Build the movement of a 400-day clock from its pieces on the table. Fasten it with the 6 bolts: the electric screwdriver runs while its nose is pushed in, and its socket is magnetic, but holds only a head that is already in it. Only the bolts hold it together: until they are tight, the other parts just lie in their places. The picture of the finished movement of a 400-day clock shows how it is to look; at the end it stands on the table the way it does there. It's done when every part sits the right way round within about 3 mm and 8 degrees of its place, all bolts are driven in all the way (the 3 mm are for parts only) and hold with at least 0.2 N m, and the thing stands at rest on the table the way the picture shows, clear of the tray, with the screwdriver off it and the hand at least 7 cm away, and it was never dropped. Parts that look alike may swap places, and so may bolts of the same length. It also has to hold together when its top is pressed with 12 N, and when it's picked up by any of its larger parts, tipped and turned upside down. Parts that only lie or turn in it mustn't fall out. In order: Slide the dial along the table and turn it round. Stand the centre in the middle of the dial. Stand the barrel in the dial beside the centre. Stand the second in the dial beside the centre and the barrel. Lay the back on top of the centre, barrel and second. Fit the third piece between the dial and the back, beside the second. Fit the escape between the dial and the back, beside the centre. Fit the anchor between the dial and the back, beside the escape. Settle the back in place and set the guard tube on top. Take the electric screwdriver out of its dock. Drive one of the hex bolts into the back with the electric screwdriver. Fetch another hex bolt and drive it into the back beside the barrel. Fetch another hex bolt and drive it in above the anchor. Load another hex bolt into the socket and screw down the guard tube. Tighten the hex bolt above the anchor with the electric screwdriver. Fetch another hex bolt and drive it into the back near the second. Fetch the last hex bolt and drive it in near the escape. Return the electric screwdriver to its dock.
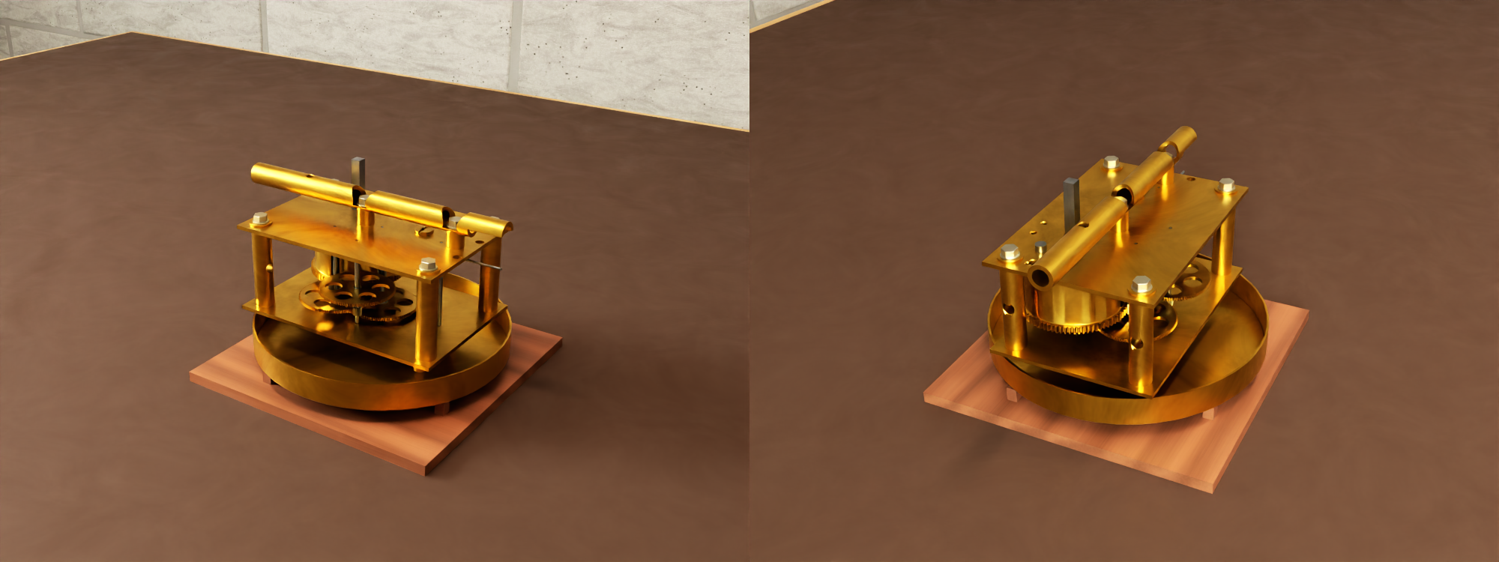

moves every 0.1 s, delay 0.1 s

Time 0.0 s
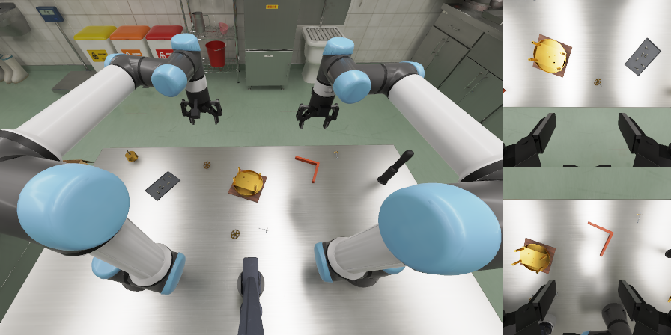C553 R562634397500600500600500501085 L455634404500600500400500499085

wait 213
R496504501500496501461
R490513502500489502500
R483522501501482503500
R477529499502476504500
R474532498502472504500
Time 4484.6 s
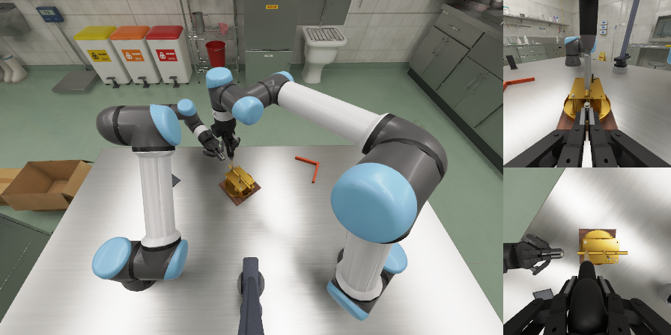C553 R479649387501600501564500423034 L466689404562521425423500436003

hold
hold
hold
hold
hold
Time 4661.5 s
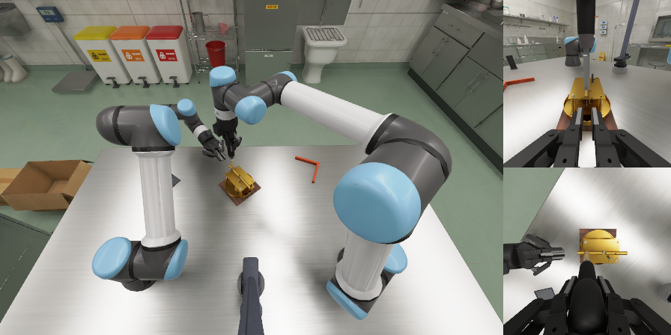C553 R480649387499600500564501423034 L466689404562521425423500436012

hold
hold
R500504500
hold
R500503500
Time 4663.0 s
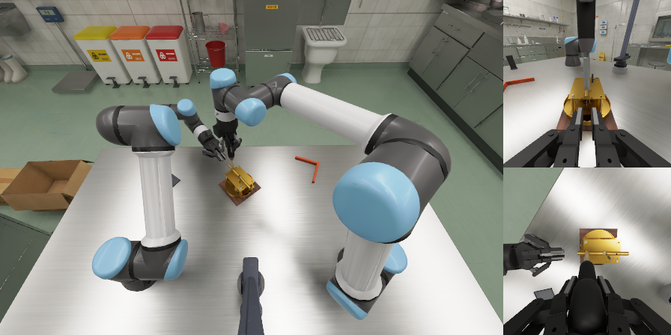C553 R479650387499600500564501423034 L466689404562521425423500436012

R501505500
hold
R500504500
R500504500
hold
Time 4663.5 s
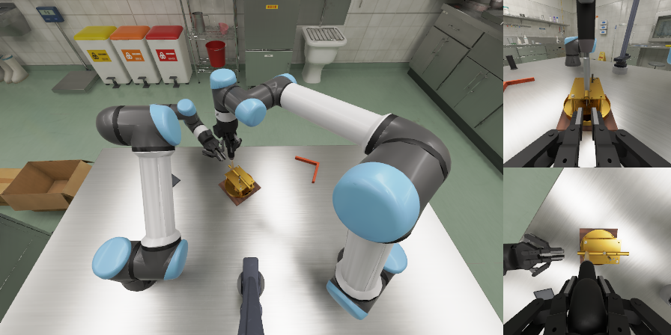C553 R479651387499600500564501423034 L466689404562521425423500436012

hold
R501505500
hold
hold
hold
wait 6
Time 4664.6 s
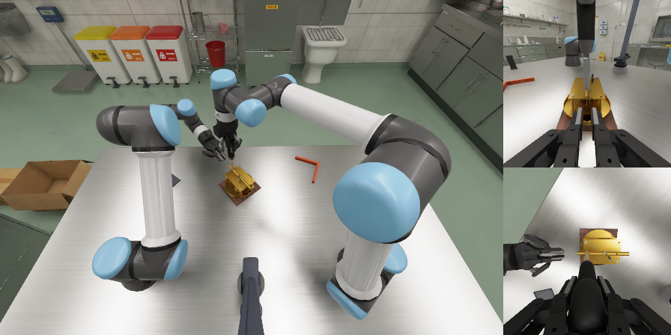C553 R480651387499600501564501423034 L466689404562521425423500436012

hold
hold
hold
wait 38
R500503500
R500501500
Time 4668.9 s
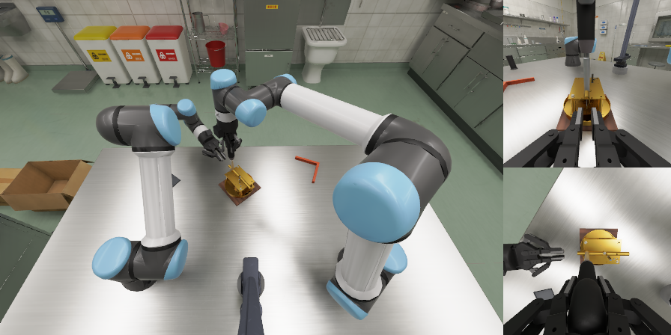C553 R480651387499600501564501423034 L466689404562521425423500436012

R500499500
R500498500
R500496500
R501494500
R501493500
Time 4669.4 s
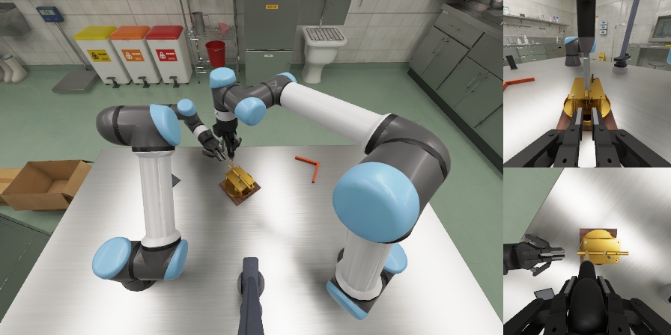C553 R479650387499600500564501423034 L466689404562521425423500436012

hold
hold
hold
hold
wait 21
R500498500 L499500500500500500503
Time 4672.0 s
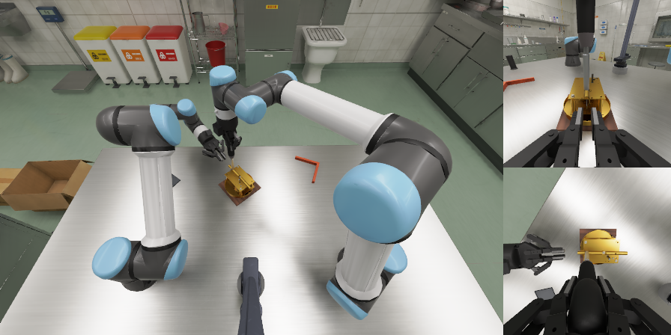C553 R480648387499600501564501423034 L466689404562521425423500436012

R500489499 L491500498501499504500
R499477500 L481500496502498509496
R493466507 L468499493504497515500
R486462516 L458500490505495521500
R484467518 L454500489506492524500
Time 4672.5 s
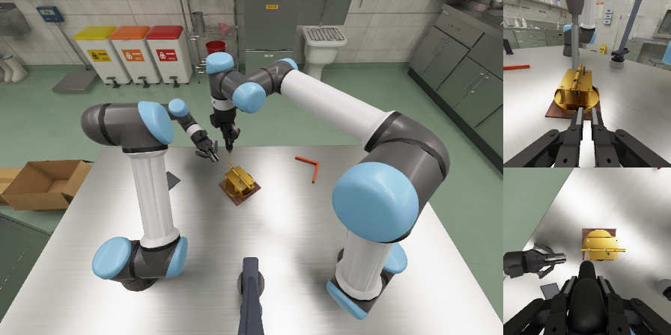C553 R478638389499600501564501423034 L455689402561534428426490433011

R485474517500500499500 L453502488506490525500
R489483513 L455503488506489525500
R492488510 L456504488507487525500
R495493506 L458503488507486524500
R498497502 L458503488506485524500
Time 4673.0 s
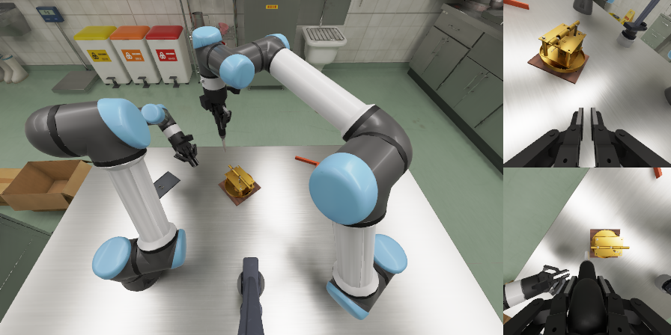C553 R471627397500600501564501423034 L430690395552566446452470418011

L459503488506484523500
L460502488507482522500
L463501487507481521500
L465501486506481521500
L465501486506480520500
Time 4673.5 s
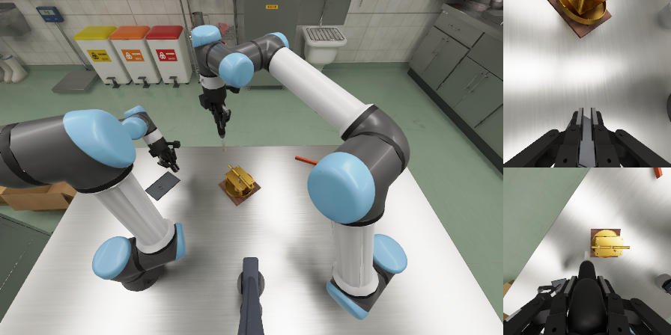C553 R471626397500600501564501423034 L409691388536588469495468405011

L465501486507480519500
L466500485508479518500
L468500484508478518500
L470500483508478517500
L472502484508479515500
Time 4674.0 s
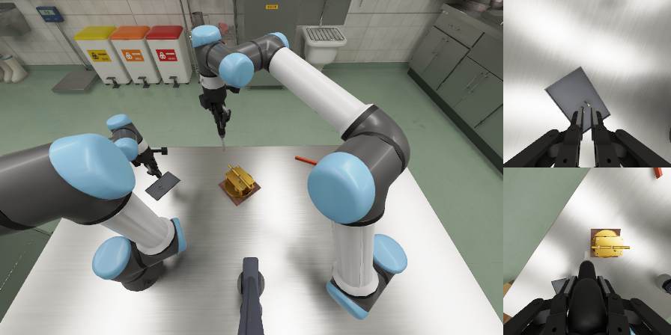C553 R471626397500600501564501423034 L391692380513599491541486410011

L480509489506485511500
L490517494503492507500
L497519497
L501516499501499501500
L501509500
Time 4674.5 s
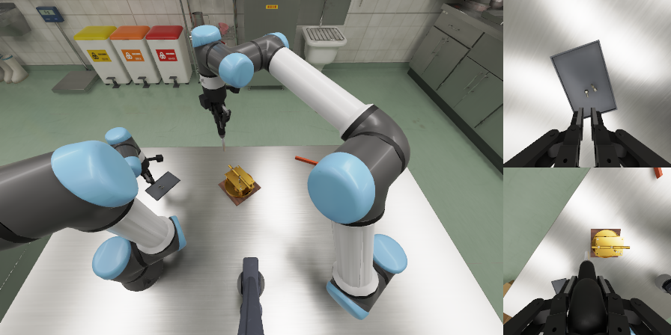C553 R471626397500600501564501423034 L383698376501600500559499419011

hold
hold
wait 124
L500501500500498500500
L499501500500497500500
hold
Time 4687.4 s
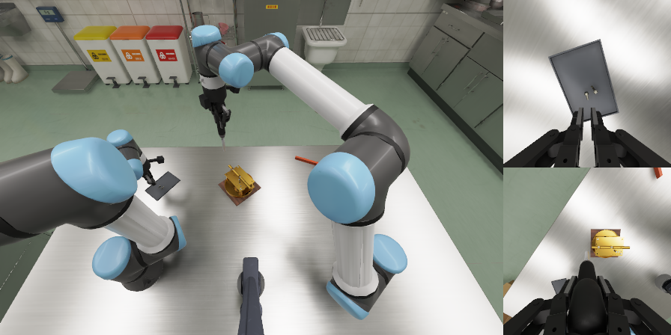C553 R471626397500600501564501423034 L384700376501600500560500420011

L500500500
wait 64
L500501500
L500508500500499500500
L500516500500497501500
L500519500501497501500
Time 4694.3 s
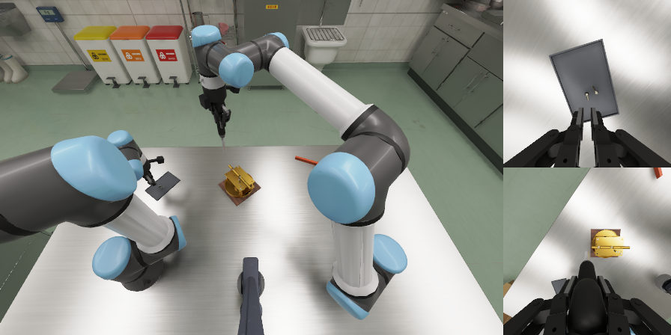C553 R471626397500600501564501423034 L384701376501600500561500421011

L501517499
L500514499
L500511500
L500509500
L500506500
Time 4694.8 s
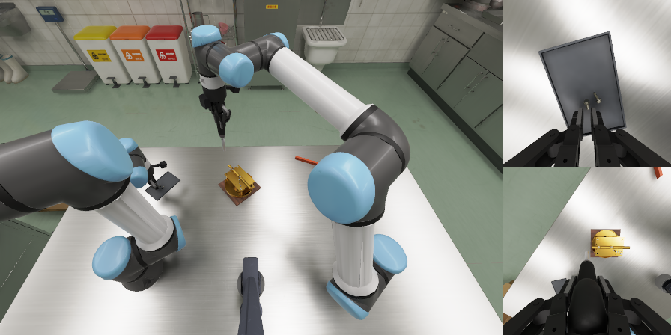C553 R471626397500600501564501423034 L384710376500600501563501423011

L500503500
L500501500
hold
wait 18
L500501500500500500489
hold
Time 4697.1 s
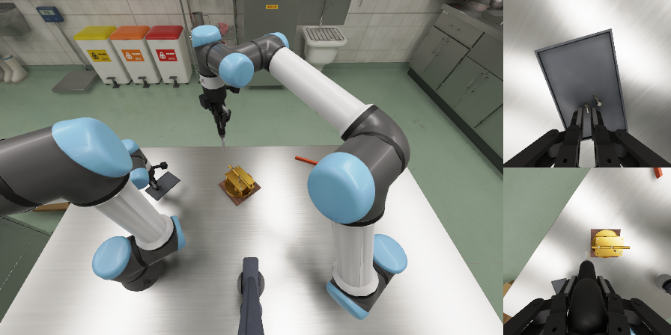C553 R471626397500600501564501423034 L384711376500600501563501423011

hold
hold
hold
hold
hold
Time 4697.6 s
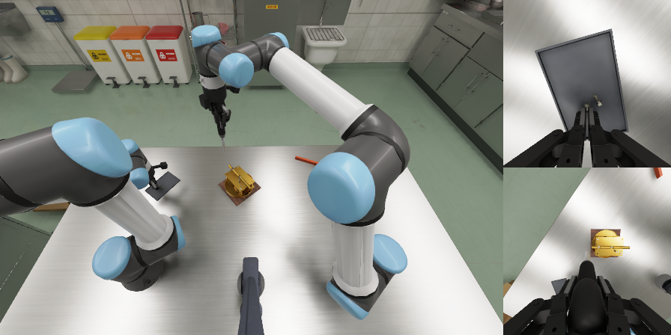C553 R471626397500600501564501423034 L384711376500600501563501423003

hold
hold
hold
hold
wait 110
R499502501500494500500 L500495500
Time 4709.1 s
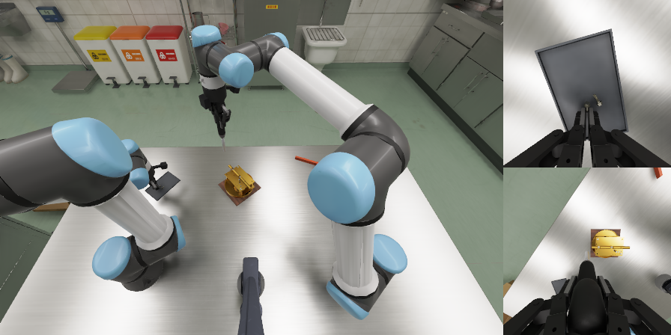C553 R471626397500600501564501423034 L384711376500600501563501423003

R496506504500483500500 L500483500
R494510506500476499500 L506479506498505496500
R494511506500473499500 L516485515494515491500
R494511506499474500500 L524494520491522486500
R494509506499476500500 L529498521490524484500
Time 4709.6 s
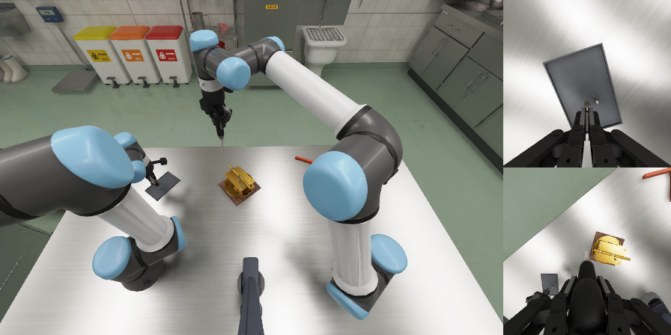C553 R469630399501600501585500447034 L387705379505600497555495417003

R496506504500483500500 L531498520491524482500
R498503502500492500500 L532498520492524481500
L533497519493523480500
L534495517493522480500
L535493516493521479500
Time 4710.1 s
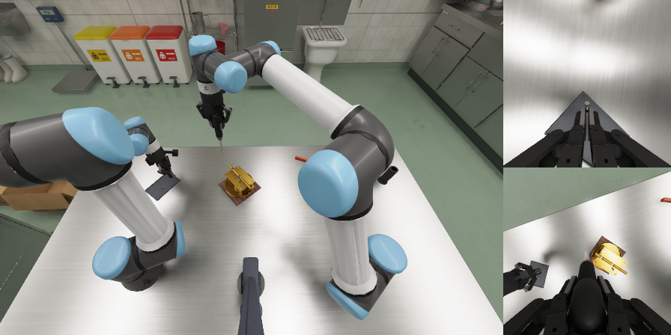C553 R467634401501600500595499470034 L403703389529592474509470405003

L537492516493520477500
L539490516493520476500
L541488517494519475500
L542486516494517474500
L543486515493516473500
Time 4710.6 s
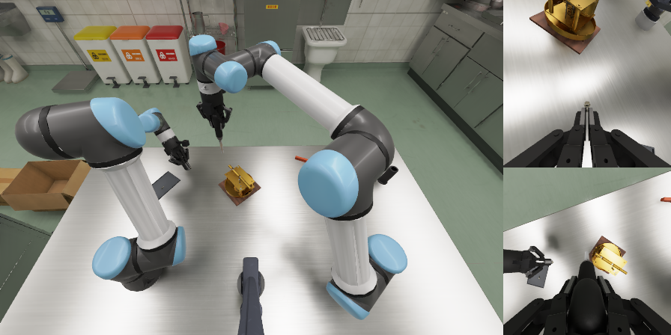C553 R467634401501600500595499470034 L423698398547572450460466415003

L546486515493515473500
L547486515493512473500
L549485516493510472500
L548486515494507472500
L544490509494505477500
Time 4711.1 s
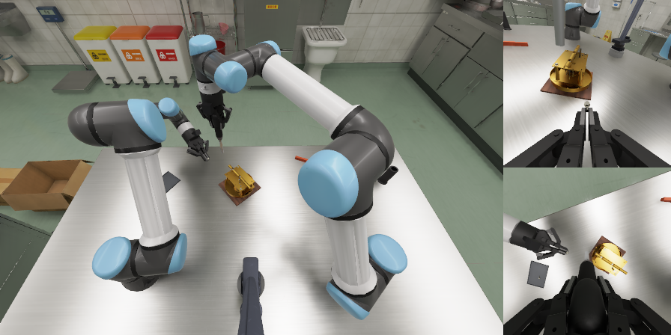C553 R467634401501600500595499470034 L448691406559540430428486432003

L535496499496502485500
L525501491497500492500
L516503489
L509503491
L504501496
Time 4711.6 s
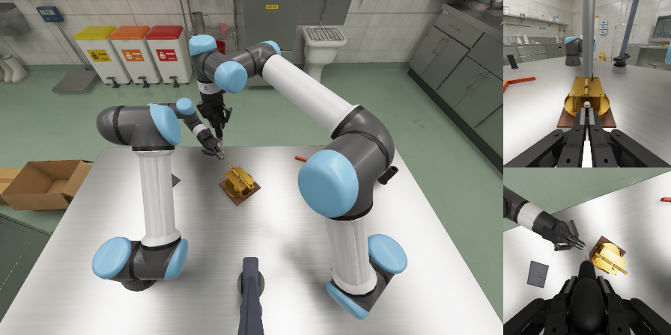C553 R468634401501600500595499470034 L465689405563521425423500436003

hold
hold
hold
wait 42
R500503500
R500510500
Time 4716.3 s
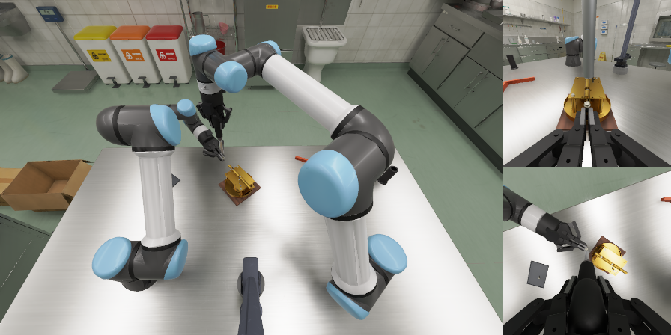C553 R467634401501600500595499470034 L466689404563521425423500436003

R500514501
R501513501
R501510501
R500507500
R499505501501499500500
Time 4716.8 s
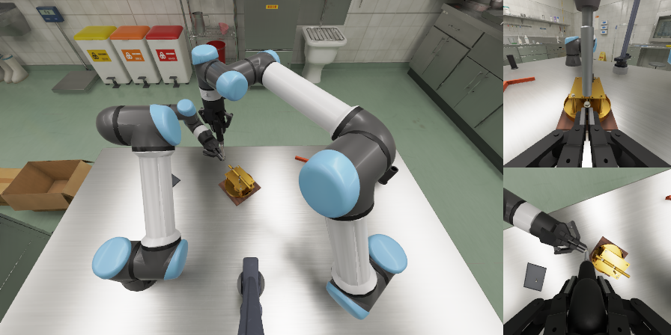C553 R468641401501600500595499470034 L466689404563521425423500436003

R500504501
hold
R500500500
hold
hold
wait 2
